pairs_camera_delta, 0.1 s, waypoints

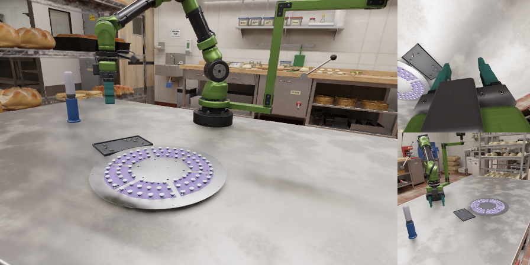R -305 -117 808, -5 95 30, -33 -30 90, 66. Camera 263, 5 -95 -30

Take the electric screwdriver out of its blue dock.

position x=-30 y=-29 z=+32 rotation rx=-0.2 ry=+3.3 rz=+1.1
